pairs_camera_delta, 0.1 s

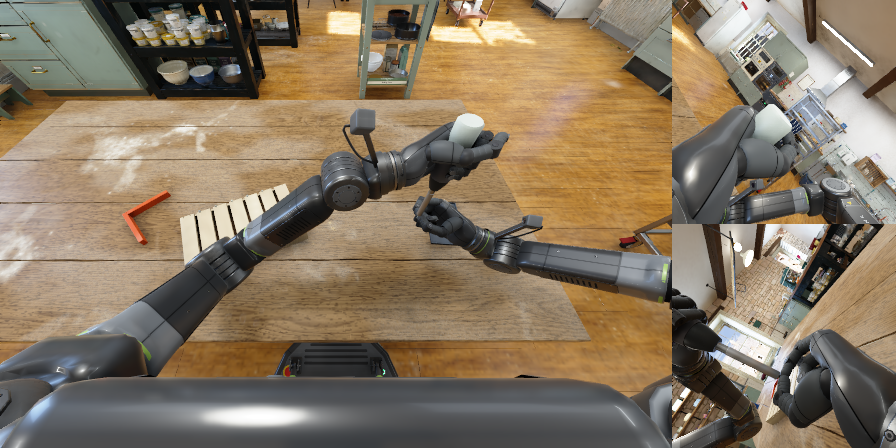R 169 -14 481, -95 7 -30, -23 -82 52, 0, tips 18 41 105, 20 54 107, 7 45 63, -10 43 56, -22 42 51. L 229 -86 305, 87 37 -32, -47 82 -34, 0, tips 35 -63 103, 20 -36 69, 6 -35 69, -9 -31 65, -21 -29 64. Base. Head 0 53. Camera 1324, 0 -53 -85

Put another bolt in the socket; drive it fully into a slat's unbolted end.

R: position x=+0 y=+0 z=-1 grip=+1 thumb thumb_x=+0 thumb_y=+5 thumb_z=-2 index index_x=+1 index_y=-4 index_z=-3 middle middle_x=+0 middle_y=+0 middle_z=+1 ring ring_x=+0 ring_y=+0 ring_z=+1 little little_x=+1 little_y=+0 little_z=+0 | L: position x=-1 y=-2 z=-3 rotation rx=+0.3 ry=-0.1 rz=+0.1 thumb thumb_x=-1 thumb_y=-2 thumb_z=-1 index index_x=+1 index_y=-9 index_z=-14 middle middle_x=-1 middle_y=-11 middle_z=-11 ring ring_x=-1 ring_y=-12 ring_z=-12 little little_x=-1 little_y=-12 little_z=-16 | base forward=+0 left=+0 turn_left=+0.0
